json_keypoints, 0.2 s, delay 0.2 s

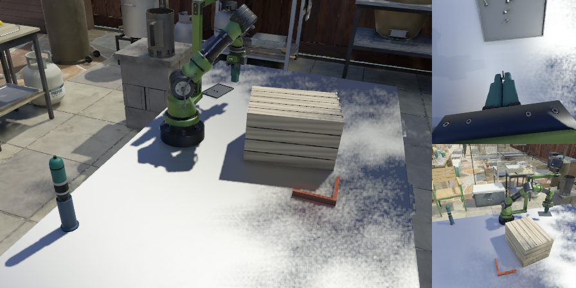R 77 409 101, 0 1 -100, 16 99 1, 6. Camera 542 -1176 745, -28 81 -51, 94 34 3
{"arm": {"points": [77.7, 407.7, 221.4, 75.3, 395.8, 101.3, 79.5, 421.5, 101.5]}}

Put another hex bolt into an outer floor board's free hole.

{"arm": {"points": [154.0, 364.9, 260.3, 148.5, 356.7, 140.2, 159.1, 373.9, 140.3]}}
